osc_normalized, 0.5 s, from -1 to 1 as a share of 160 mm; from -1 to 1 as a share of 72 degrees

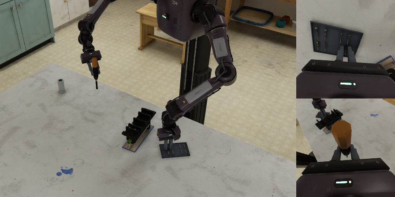R 487 -219 239, 19 74 -65, 97 -25 0, 28. L 400 321 21, 0 0 -100, 91 -41 0, 12. Base. Camera 1302 1258 1332, -50 -62 -61, -78 62 1

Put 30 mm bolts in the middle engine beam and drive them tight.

[0.000, 0.000, 0.000, 0.000, 0.000, 0.000, 0.99, 0.002, 0.000, -0.028, 0.000, 0.000, 0.000, 0.87, 0.000, 0.000, 0.000]
